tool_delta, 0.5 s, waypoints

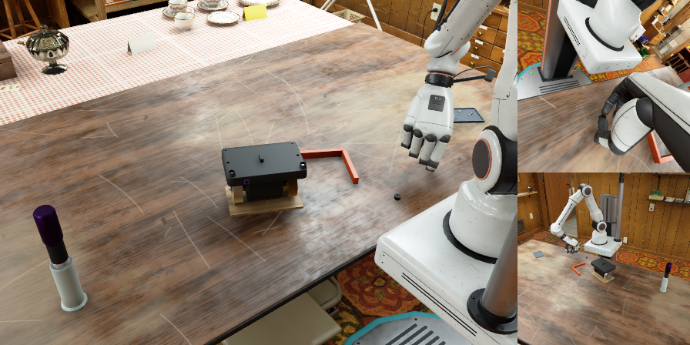R 426 738 1022, 0 100 3, -33 3 -94, 0, tips 24 50 154, 26 80 157, 9 62 100, -14 58 89, -30 57 80. Camera 766, 0 60 80, 100 0 0

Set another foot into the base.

R394551461498496434501t500501500i500499500m500500501r500500500l501500500
